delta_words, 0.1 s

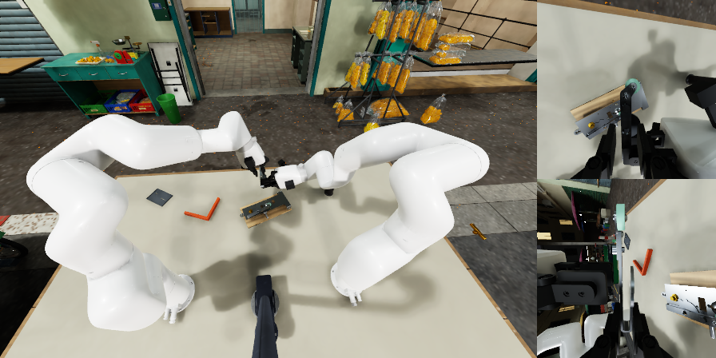R -8 613 506, -95 31 -7, 31 95 2, 13. L -44 578 550, 32 95 2, 95 -32 6, 27. Camera 805, 0 76 65, 100 0 0

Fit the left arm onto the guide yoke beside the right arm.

R right 0 tipaway 0 close 5 L right 3 down 9 open 1
